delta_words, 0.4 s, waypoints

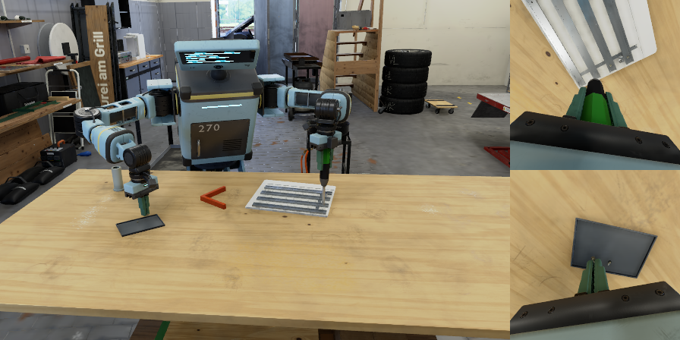R -400 641 1312, 1 100 1, -58 1 -81, 2. L 243 512 1402, 0 100 0, 84 0 55, 33. Base. Camera 681, -1 35 94, 100 2 0

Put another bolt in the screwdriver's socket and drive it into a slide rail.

R right 85 up 39 away 10 ccw 14 tipright 12 close 2 L left 29 up 44 near 6 tipnear 1 tipleft 4 close 33 B500500500
